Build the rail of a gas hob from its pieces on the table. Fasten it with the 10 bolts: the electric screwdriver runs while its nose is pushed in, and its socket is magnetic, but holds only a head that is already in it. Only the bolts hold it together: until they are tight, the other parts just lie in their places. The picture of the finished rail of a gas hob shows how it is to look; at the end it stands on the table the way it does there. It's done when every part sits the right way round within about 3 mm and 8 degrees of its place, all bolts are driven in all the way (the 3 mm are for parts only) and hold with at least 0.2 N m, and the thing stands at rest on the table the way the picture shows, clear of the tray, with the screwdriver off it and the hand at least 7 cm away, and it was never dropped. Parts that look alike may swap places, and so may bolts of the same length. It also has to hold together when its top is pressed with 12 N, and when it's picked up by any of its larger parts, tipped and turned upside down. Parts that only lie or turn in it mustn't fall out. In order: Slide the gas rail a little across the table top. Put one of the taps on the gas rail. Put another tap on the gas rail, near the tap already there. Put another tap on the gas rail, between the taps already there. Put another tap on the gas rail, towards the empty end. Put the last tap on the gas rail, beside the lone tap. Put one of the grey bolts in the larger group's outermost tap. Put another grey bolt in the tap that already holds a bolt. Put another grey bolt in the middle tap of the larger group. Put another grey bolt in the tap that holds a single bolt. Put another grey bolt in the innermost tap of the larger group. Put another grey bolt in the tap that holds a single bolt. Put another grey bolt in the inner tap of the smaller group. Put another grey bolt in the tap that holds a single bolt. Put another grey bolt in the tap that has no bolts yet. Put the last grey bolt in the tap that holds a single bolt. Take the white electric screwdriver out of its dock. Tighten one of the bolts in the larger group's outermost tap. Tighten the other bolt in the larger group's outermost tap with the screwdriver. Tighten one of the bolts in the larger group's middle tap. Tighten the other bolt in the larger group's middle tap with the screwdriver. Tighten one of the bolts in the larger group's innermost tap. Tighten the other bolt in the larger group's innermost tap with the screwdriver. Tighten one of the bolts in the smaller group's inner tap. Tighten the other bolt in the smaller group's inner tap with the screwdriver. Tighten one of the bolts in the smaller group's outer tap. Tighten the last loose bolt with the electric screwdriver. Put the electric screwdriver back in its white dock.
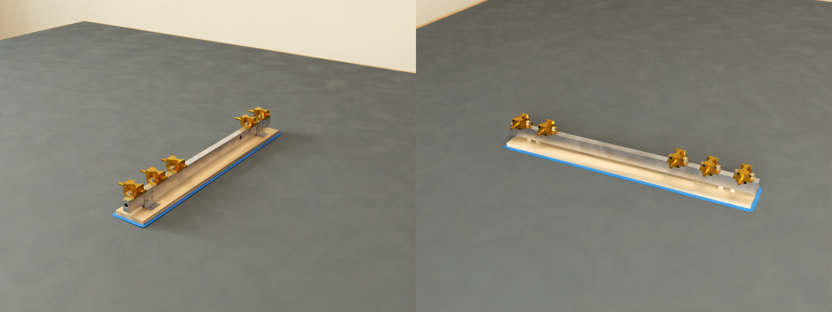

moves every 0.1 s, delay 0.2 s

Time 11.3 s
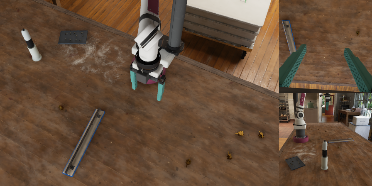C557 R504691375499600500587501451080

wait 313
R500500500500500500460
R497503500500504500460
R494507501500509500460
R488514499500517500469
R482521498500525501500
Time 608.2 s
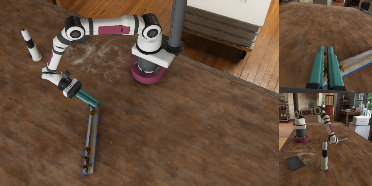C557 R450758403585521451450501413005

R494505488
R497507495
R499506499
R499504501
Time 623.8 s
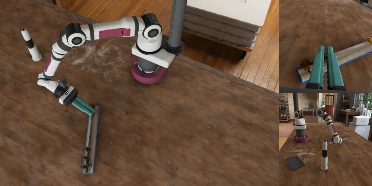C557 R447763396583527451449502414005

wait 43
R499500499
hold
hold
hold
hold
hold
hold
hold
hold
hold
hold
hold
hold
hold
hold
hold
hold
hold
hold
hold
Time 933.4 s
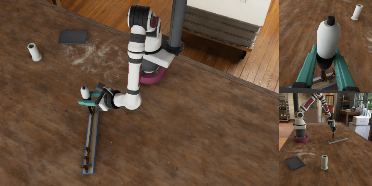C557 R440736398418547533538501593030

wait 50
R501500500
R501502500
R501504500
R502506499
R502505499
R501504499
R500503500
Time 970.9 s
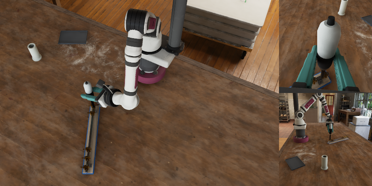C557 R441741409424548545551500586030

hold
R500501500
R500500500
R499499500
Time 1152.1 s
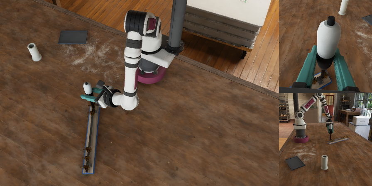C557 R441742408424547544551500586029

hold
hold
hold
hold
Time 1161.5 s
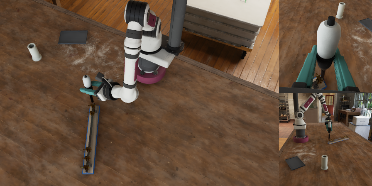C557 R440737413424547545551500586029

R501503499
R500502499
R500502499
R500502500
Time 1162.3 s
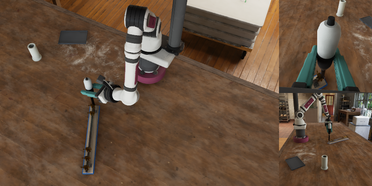C557 R441740412424547545551500586029

R500504500
R500504500
R500504500
R500504500
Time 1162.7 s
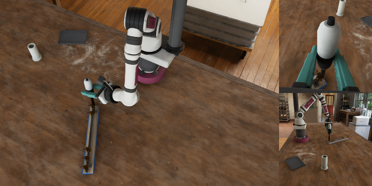C557 R441741412424547545551500586029

hold
R500503500
hold
hold
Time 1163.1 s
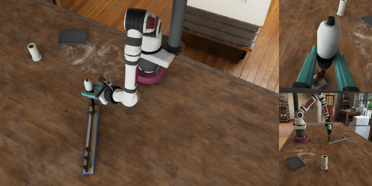C557 R441742412423547544550500587029

hold
hold
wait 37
R500501500499499499500
R500500500499497499500
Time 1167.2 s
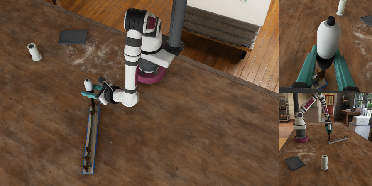C557 R441742412424547545551500586029

R499499499500497500500
R499498498500498500500
R500497498
R500495499
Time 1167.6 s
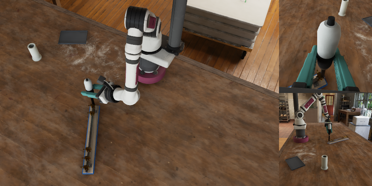C557 R441741412423547542548500588029

R500492499
R499490500499501500500
R498489501499502499500
R498491502500503499500
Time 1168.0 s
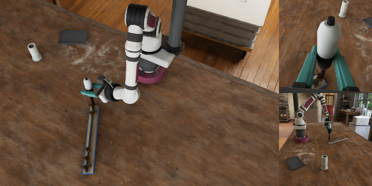C557 R440739412423548542548500588029

R499495503500503500500
R499498501
hold
R500499500
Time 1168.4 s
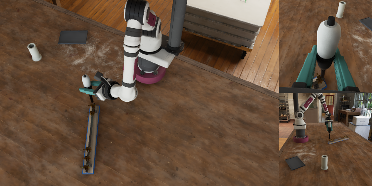C557 R440736413425549544551501586029

hold
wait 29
R498499502499503500500
R496499504497508500500
R490498509493517499500
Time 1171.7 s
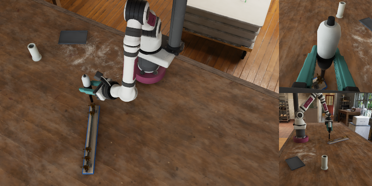C557 R439736413426549546554502584029

R483497515489527499500
R478496519485536499500
R476495521484542500500
R476494521484544502500
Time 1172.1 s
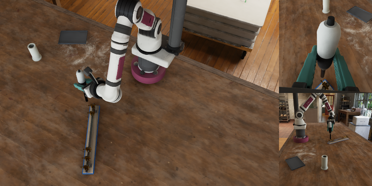C557 R432735419448559562581511557029

R476494521485545503500
R476494521485546503500
R475495522486547504500
R475495523487547504500
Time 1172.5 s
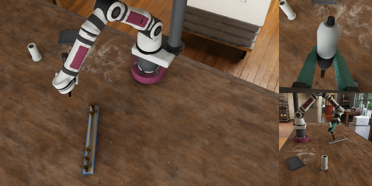C557 R422733429494575566597519487029

R475496523488546504500
R475495523489547504500
R475494523490548504500
R475495522490548504500
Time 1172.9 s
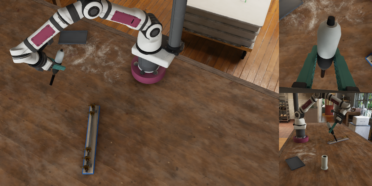C557 R411730439530586540562515423029

R475496522490547503500
R482497516493533502500
R492499507498513501500
hold
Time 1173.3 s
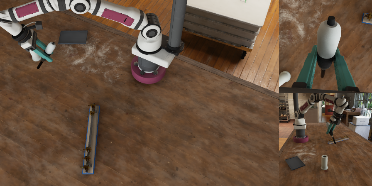C557 R401729448542591503501503400030

R500499499
hold
hold
hold
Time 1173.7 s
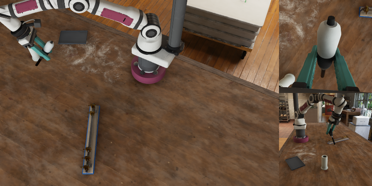C557 R401729448542591503499503400030

hold
R493499505497513500500
R481498514493533501500
R474496520490546501500
R472494522489549501500
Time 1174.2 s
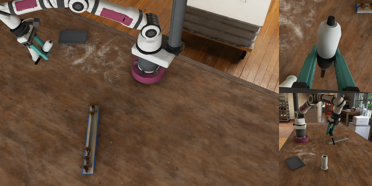C557 R397728451540591489476499403029

R472493523489549500500
R472493523488549500500
R472493523487549500500
R472493524486549499500
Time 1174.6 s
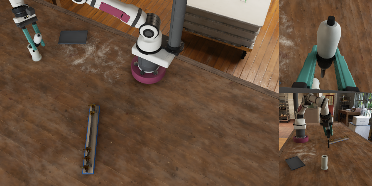C557 R386726460518585451418486445029

R472493524485548499500
R472493523484547500500
R472494523483547501500
R473494524482547501500
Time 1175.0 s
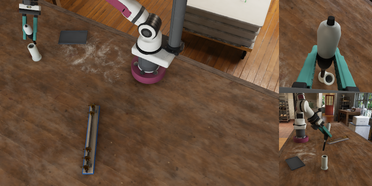C557 R374724470477571434403484516029

R475497523482543501500
R478502520483536502500
R484510514487527501500
R491517508492518501500
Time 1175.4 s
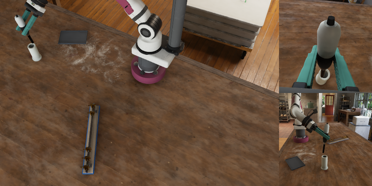C557 R363723478437553444431495572029

R495523503496510501500
R498528501
R500529501
R501528501
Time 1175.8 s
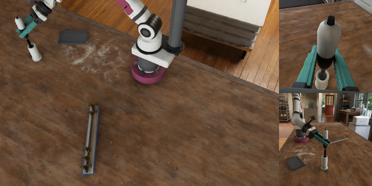C557 R360733480427548451445501583029

R501525500
R502521500
R501516500
R500510501
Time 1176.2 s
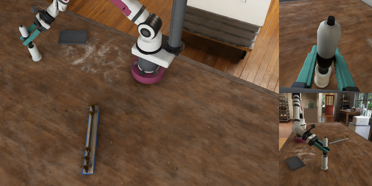C557 R360745481427548451445501583029

R500505501
hold
R500501500
hold
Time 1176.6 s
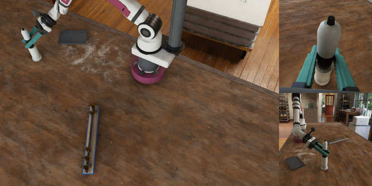C557 R360747481427548451445501583029

R500500500
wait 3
R500499500500500500516
R500500500
hold
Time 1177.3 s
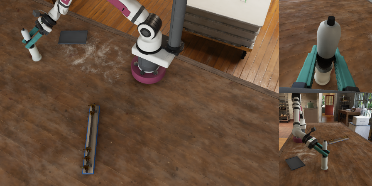C557 R360747481427548451445501583033

hold
R500500500
R501499501
R503498502
R506496504
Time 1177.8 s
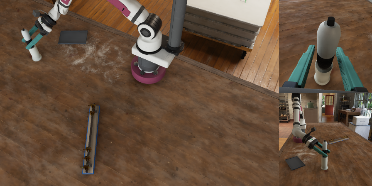C557 R360747481427548451445501583045

R510494506
R515490509
R519487512
R521484514
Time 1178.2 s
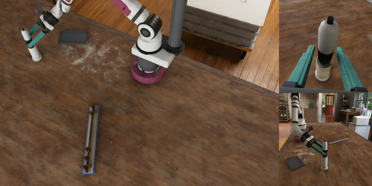C557 R365744484427548452445501584045

R522481516
R522481515
R520482512
R515486509
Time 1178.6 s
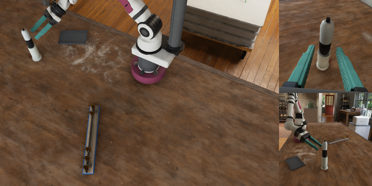C557 R375736490427548452445501584045

R509491506
R504495504
hold
hold
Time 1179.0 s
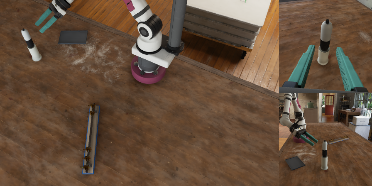C557 R379732493427548452445501584045

hold
hold
hold
R501500500
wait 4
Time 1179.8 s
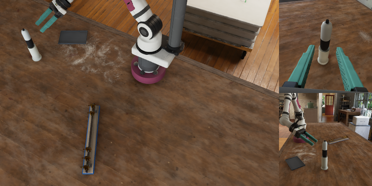C557 R379732493427548451445501583045

hold
hold
hold
hold
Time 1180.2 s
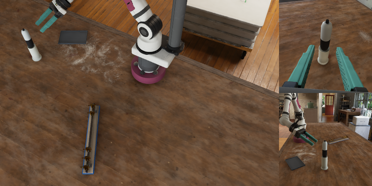C557 R379732493427548451445501583045

hold
hold
hold
hold
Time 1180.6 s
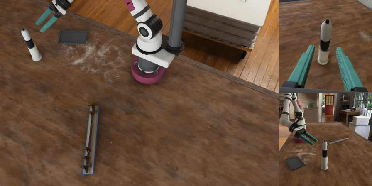C557 R379732493427548451445501583045

done
